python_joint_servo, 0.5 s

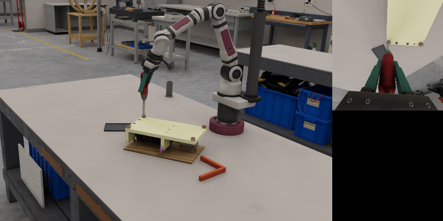R joints 10 16 104 -36 57 47, 405 -137 230, 17 -30 -94, 87 50 0, 33. Camera 1306 1280 699, -56 -77 -32, -81 58 4
arm.servo_j([0.176, 0.277, 1.811, -0.624, 0.996, 0.819])
arm.gripper.move(0.033)

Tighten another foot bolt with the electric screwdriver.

arm.servo_j([0.088, 0.389, 1.511, -0.668, 1.238, 0.754])
arm.gripper.move(0.000)
